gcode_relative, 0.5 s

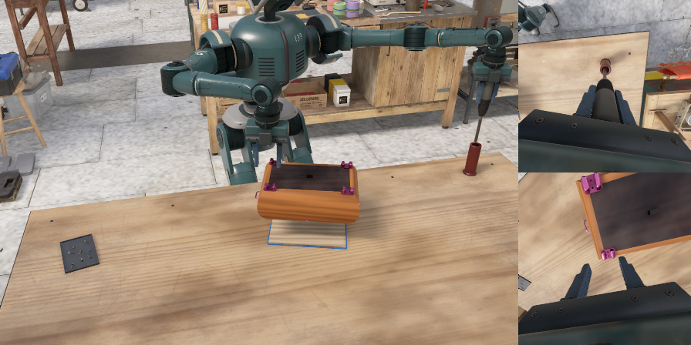R 541 -261 272, 0 -1 -100, 54 84 -1, 50. L 526 546 285, 0 0 -100, 54 84 0, 32. Base. Camera 1642 -782 994, -78 35 -53, 42 91 -3

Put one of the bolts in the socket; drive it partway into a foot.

T2 G91 G1 X-31.0 Y-52.4 Z90.3 A0.0 B0.0 C0.0 S0.0
